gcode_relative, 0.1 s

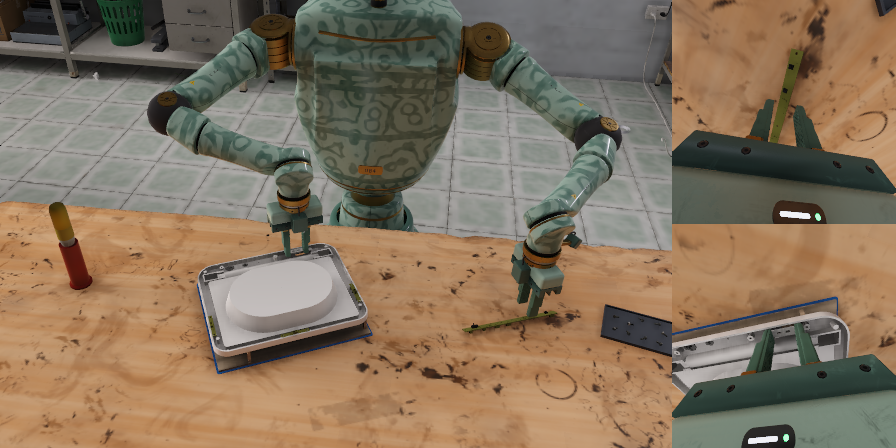R 412 -142 58, -1 0 -100, -43 90 0, 30. L 514 349 44, 0 0 -100, 93 37 0, 29. Base. Camera 1470 75 937, -79 -10 -60, -12 99 0

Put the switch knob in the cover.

T1 G91 G1 X-0.4 Y-0.3 Z-0.9 A0.0 B0.0 C0.0 S26.7
